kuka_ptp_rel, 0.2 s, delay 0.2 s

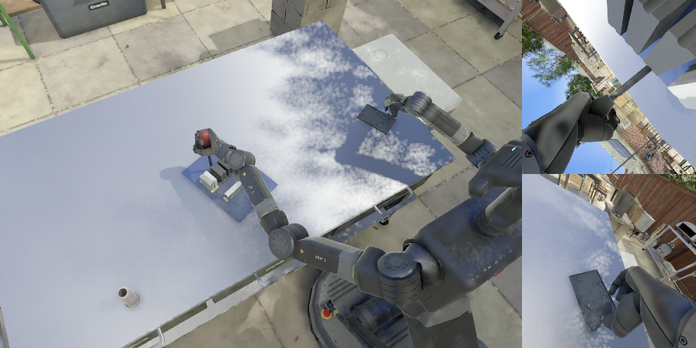R joints 44 41 -33 96 22 -85 58, 577 -329 82, 6 3 -100, 86 -50 4, 6, tips 18 32 107, 18 62 108, 7 44 74, -10 40 66, -21 39 59. L joints 57 25 -26 52 -15 -34 -42, 763 464 165, 49 86 -15, -84 51 20, 0, tips 35 -63 103, 20 -36 71, 5 -35 70, -9 -30 66, -21 -29 64. Torso joints 256. Base. Camera 28 654 1244, 41 -28 -87, -50 -86 4

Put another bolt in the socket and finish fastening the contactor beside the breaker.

R: PTP_REL {A1 0.16, A2 -1.55, A3 0.25, A4 -4.32, A5 -2.80, A6 -0.30, A7 4.81}
R: GRIP(5.7)
L: PTP_REL {A1 -0.03, A2 0.03, A3 0.01, A4 0.08, A5 0.02, A6 -0.04, A7 -0.01}
